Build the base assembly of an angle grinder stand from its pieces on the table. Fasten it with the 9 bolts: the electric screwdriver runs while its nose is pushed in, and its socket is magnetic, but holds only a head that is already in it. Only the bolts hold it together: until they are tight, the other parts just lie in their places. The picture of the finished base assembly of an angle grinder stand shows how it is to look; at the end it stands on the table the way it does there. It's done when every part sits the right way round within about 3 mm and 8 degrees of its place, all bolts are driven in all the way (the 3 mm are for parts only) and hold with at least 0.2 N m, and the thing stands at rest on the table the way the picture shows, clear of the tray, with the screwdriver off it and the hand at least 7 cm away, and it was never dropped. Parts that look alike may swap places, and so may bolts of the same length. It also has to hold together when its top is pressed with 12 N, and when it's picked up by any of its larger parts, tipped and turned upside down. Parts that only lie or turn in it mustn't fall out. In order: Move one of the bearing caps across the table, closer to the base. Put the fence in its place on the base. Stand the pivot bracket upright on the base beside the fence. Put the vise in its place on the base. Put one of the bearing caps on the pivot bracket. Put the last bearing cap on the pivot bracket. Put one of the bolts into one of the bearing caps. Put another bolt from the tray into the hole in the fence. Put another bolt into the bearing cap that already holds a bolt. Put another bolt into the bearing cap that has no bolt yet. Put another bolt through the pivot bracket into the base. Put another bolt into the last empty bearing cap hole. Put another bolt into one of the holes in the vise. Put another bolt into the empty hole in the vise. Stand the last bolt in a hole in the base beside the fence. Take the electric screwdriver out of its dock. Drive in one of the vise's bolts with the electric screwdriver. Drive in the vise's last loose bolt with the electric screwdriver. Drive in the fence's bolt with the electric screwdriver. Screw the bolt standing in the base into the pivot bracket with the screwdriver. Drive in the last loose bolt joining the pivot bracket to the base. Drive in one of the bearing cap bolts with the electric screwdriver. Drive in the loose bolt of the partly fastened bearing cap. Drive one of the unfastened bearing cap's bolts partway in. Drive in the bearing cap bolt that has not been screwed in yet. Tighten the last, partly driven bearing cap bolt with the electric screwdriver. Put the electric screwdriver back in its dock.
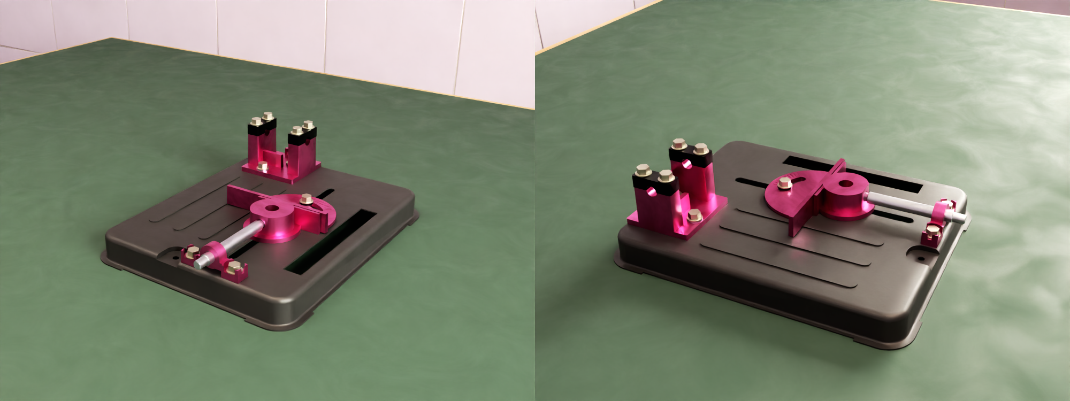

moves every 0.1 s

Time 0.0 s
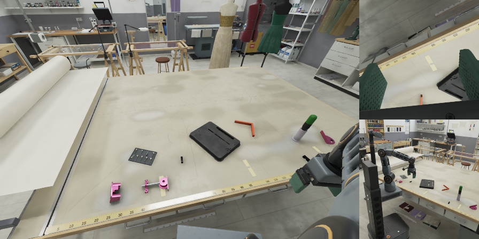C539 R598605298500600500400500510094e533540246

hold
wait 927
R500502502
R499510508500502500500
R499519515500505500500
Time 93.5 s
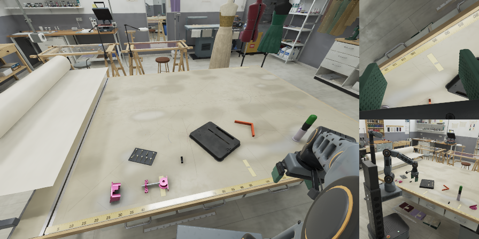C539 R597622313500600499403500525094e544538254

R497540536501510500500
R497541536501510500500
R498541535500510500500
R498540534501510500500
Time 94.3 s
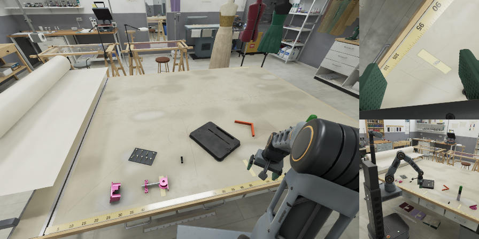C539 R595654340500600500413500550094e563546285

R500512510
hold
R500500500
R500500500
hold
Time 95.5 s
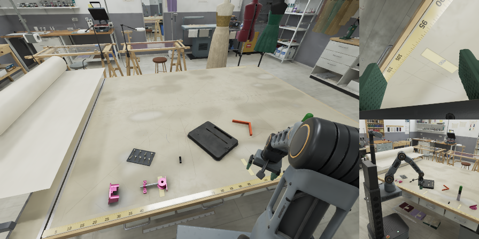C539 R596656341500600500415500552094e564548288

R513500493500503500500 B492500466
R514500493500504500500 B491500459
R513499492500504500500 B489501452
R512500493500504500500 B487501446
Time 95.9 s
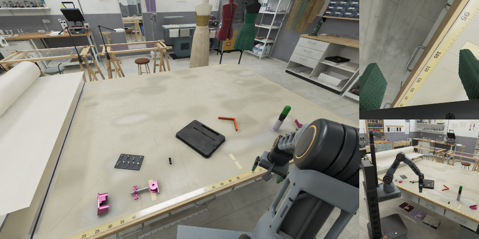C539 R602656337500600500418500557094e565548288

R511500493500503499500 B485501439
R511500493500503499500 B484501434
R510500494500503500500 B483501428
R509500494500503500500 B482501425
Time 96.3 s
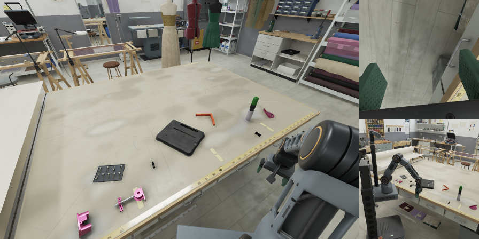C539 R607656335500600500421500561094e567548287

R508500495 B481501420
R507500495500502500500 B480502416
R506500495500502500500 B480502414
R505500496 B480502414
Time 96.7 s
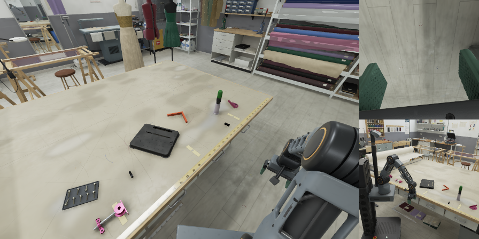C539 R609656333500600500422500563094e568548287

B480502415
B479502414
B479502415
R499499501 B480502418
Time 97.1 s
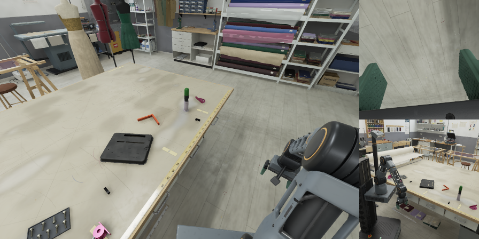C539 R610656332500600500422500563094e569548285

R497500502 B481502421
R496500503 B482502424
R494500503500499500500 B483502430
R493500505500498500500 B484501433
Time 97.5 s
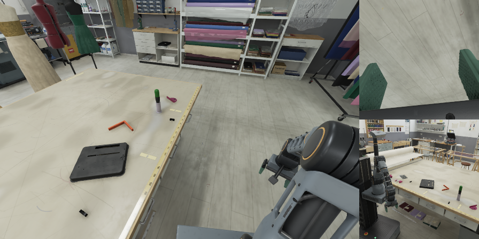C539 R608656334500600500422500562094e568548287

R493500505500497500500 B486501440
R492500506500497500500 B487501447
R490500506500497500500 B489501453
R489500506500497500500 B491501459
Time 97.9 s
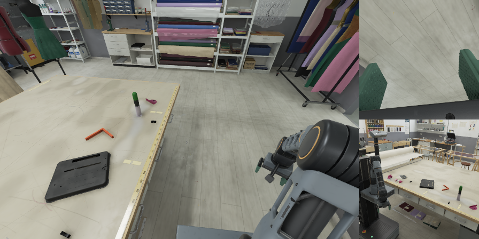C539 R604656336500600500419500559094e567548287

R489500507500497500500 B493501467
R488500507500497500500 B494501475
R487500507500497500500 B496501484
R486500508500496500500 B498501493
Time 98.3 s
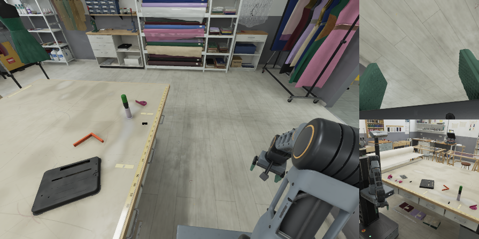C539 R600656339500600500417500556094e565548287

R487500508500496500500 B502501498
R489500506500497500500 B508501500
R493500504500498500500 B516501499
B523501498
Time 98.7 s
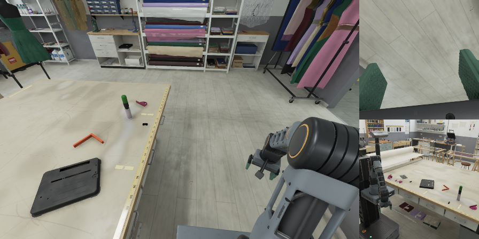C539 R595656341500600500414500551094e564548287

R501500500 B529500495
R503500499 B536500494
B542500494
B548500496
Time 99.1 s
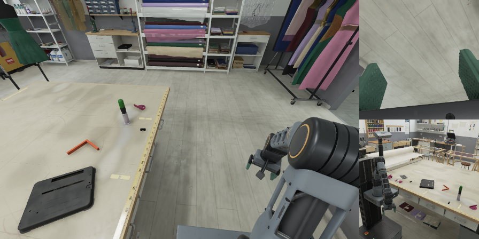C539 R596656341500600500414500551094e564548285

B554500495
B558499496
B562499496
B567499497
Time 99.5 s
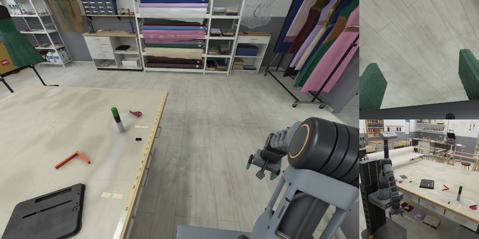C539 R596656341500600500414500551094e564548285

B570499498
R499500501 B573499499
B574499499
R499500501 B575499500
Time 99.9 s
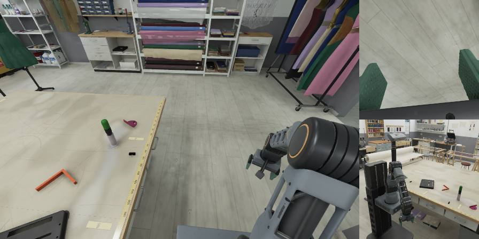C539 R596656341500600500414500551094e564548284

R499500500 B576499501
R499500501 B576499502
R498500501500499500500 B574500502
B573500502
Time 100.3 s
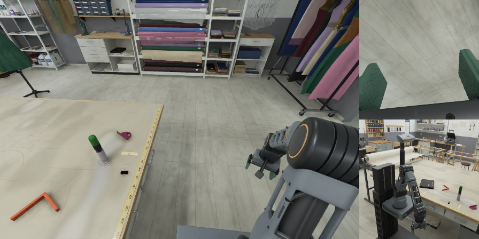C539 R595656342500600500414500551094e563548284

B572500502
B568500501
B564500501
R501500499 B561500500
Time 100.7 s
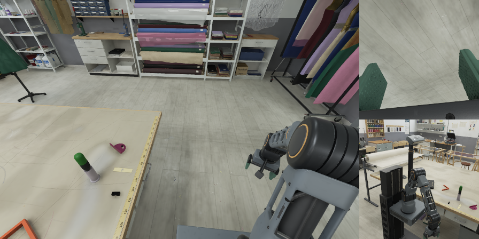C539 R595656341500600500414500551094e563548285

B557500500
B551500500
B546500501
B539500500
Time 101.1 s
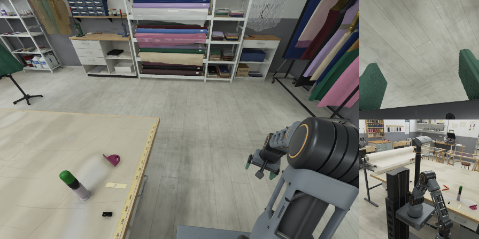C539 R595656341500600500414500551094e564548286

B533500500
B526500500
B520500500
B513500500
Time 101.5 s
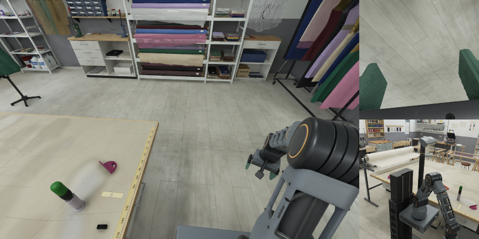C539 R595656341500600500414500551094e564548287

hold
hold
hold
hold
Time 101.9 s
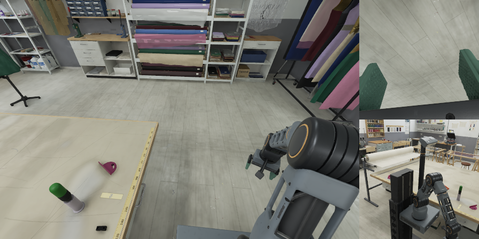C539 R595656341500600500414500551094e564548288

hold
hold
hold
hold
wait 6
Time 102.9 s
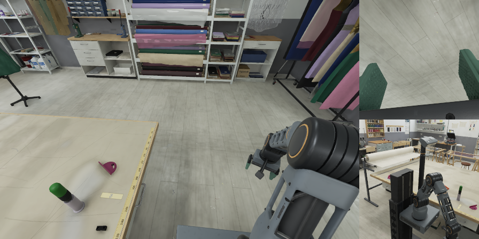C539 R595656341500600500414500551094e564548288

hold
B494500500
B486500500
B484500500
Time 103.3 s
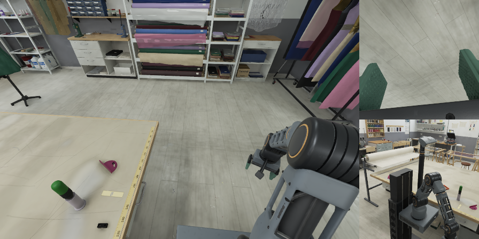C539 R595656341500600500414500551094e564548289

hold
R499501502 B499500504
R497501503500499500500 B503500510
R493500503500498500500 B505500519
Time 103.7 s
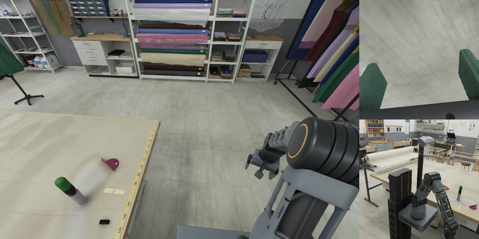C539 R594656342500600501413500550094e564548288

R489500505500497500500 B507500526
R487500507500496500500 B509500533
R488499506500496500500 B510500539
R489499505500497500500 B511501546
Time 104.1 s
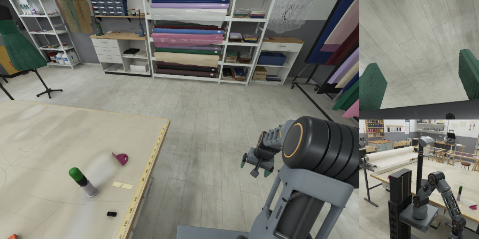C539 R590656344500600500411500546094e562548289

R489500505500497500500 B513501552
R489500505500497500500 B515501558
R490500505500497500500 B516501562
R491500503500498500500 B517501567
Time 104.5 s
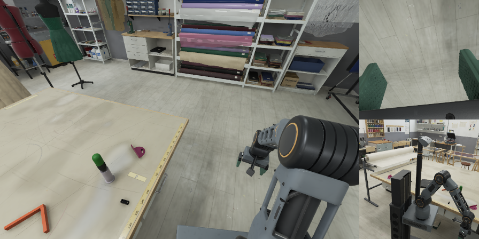C539 R585656346500600500409500542094e561548288

R491500503500498500500 B519501573
R491500504500498500500 B520501576
R493500503500498500500 B521502579
R494500502500498500500 B521502583
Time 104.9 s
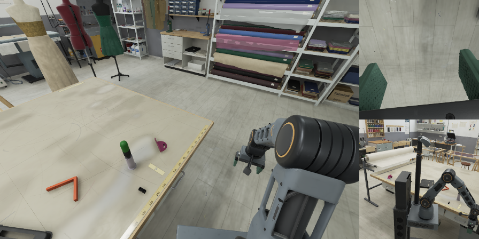C539 R582656347500600500408500540094e559548290

R494500502500498500500 B521502584
R495500501 B522502586
R497500501500499500500 B523502586
R498500501 B523502587
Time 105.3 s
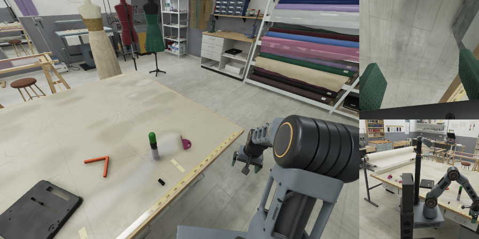C539 R580656348501600500407500537094e559548289

R498500501 B523502587
B522502588
B522502585
R501500499 B521502583
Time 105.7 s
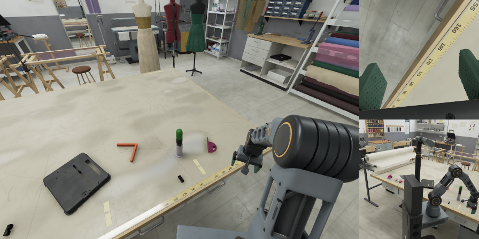C539 R580656348501600500407500537094e559548289

R503500499 B521502581
R504500499500501500500 B520502578
R504499498 B519502574
R505500498500502500500 B518502569
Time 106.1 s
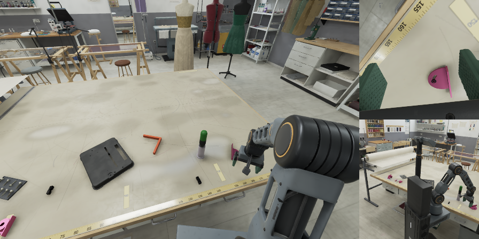C539 R581656347500600500408500538094e559548289

R507500497 B517502566
R507500498500502500500 B516501560
R508500497500502500500 B514501555
R509500496500503500500 B512501548
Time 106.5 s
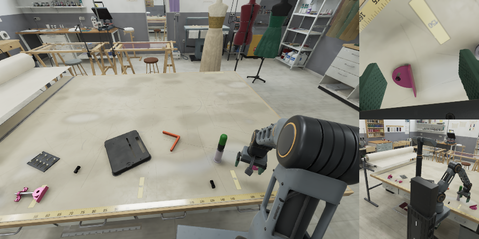C539 R584656346500600500409500541094e560548289

R510500496500503500500 B511501544
R509499496500503500500 B510501537
R509500496500503500500 B508501530
R511500495500503500500 B505501523
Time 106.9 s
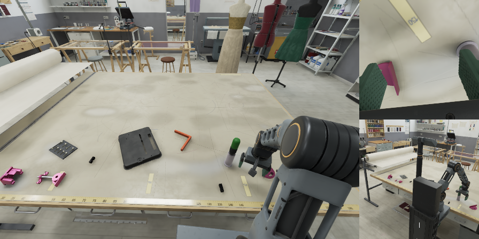C539 R588656344500600500411500545094e561548289

R512500495500503500500 B503501517
R512500495500503500500 B502501510
R511500494500503500500
R510500495500503500500
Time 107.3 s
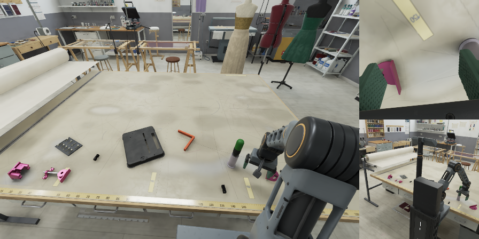C539 R593656343500600500413500549094e563548288

R508500496
R504500498500501500500
R502500499
hold
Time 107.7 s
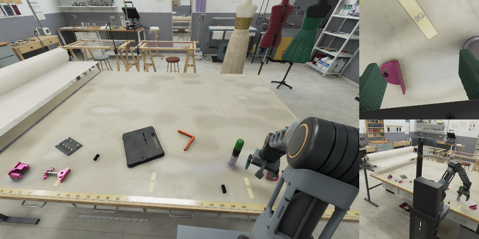C539 R595656341500600500414500550094e564548288

hold
hold
hold
hold
B500500500
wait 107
R498501500500499500460
R492503498499496500460
R484506496499493500460
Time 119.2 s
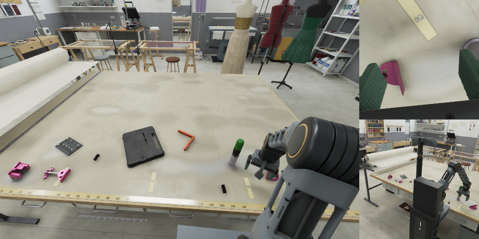C539 R594657341500600500412500548094e563548288

R475509494498489501500
R468512492497485501460
R462514492497484501460
R460514492497483501460
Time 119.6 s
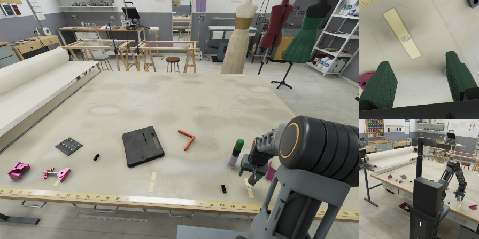C539 R581661338500600496405501531060e559547289

R458514493497483501500
R460515494497483501500
R461516493497484501500
R465518492497485501500
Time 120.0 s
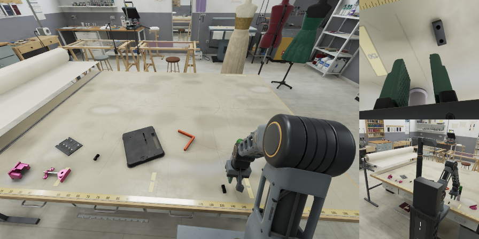C539 R564668335500600492400501507029e553548293

R476519494498490501500
R488519496499495501500
R496511498500498501500
hold
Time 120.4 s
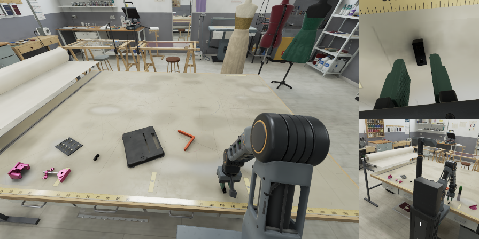C539 R557675333501599490400500496029e551551298

R500500500
hold
hold
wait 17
R500502500
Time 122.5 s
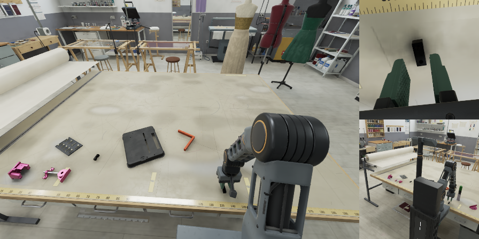C539 R557675334500599490400500496029e551551298

R500508499
R500514498499500500500
R500516497
R500514498
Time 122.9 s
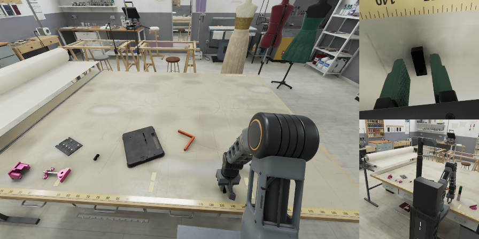C539 R557680333500599489400500496029e552554302

R500510499
R500507500
hold
hold
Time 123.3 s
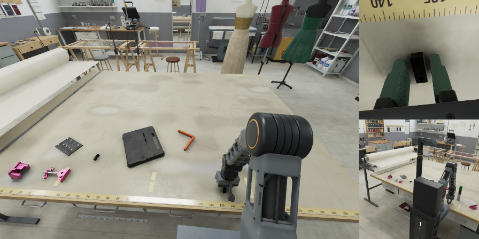C539 R557683333500599489400500496029e552556304

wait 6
R500500500500500500479
hold
hold
hold
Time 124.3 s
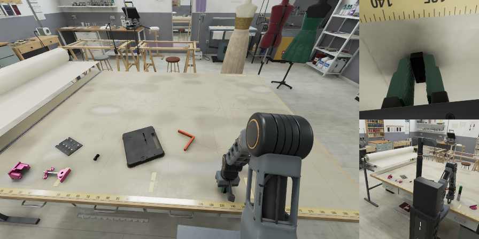C539 R557683333500599489400500496015e552555304

hold
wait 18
R500499500
R500493500
R498487501
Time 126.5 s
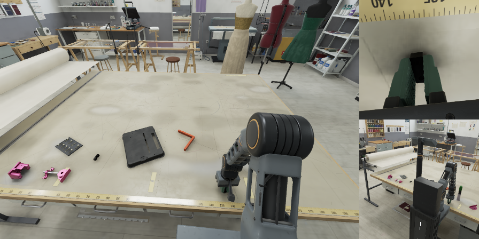C539 R557682333500599489400500496015e552555303

R486484506500499500500
R472486513500498500500
R458491518500498500500
R450496520500498500500
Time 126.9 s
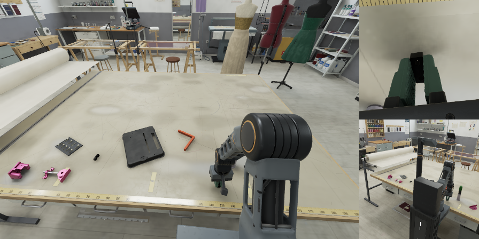C539 R547676337501599489400500494015e546553301

R448500521500497500500
R448502522500497501500
R449503522500497501500
R447502524
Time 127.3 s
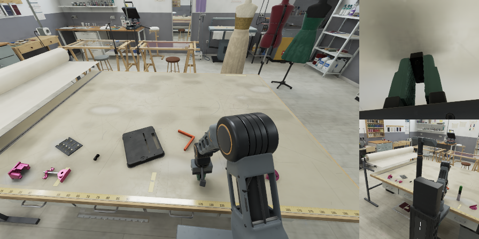C539 R525676346502599489400501490015e534557305

R446502523500498500500
R446502522500497501500
R448504521500497501500
R453505520500497501500
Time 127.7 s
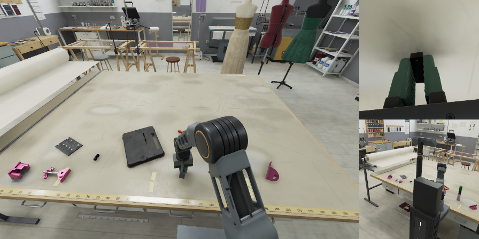C539 R503677356502599489401500487015e523564309

R465510515
R477514510
R489511505
R497504501501499500500
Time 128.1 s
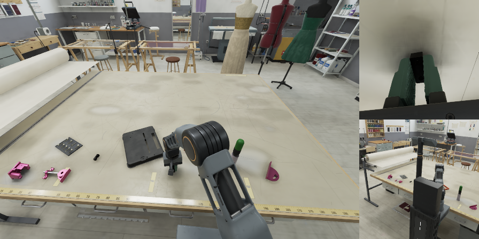C539 R492682360502599489401500485015e517571313

hold
R501500500500500500500
hold
hold
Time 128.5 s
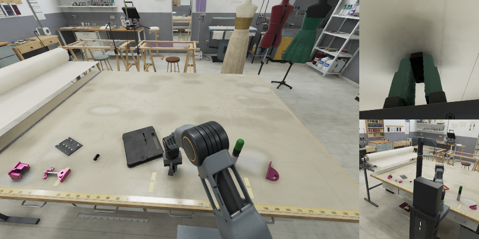C539 R492682360502599489401500485015e517571313

hold
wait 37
R500501500
R500503500
R500504500
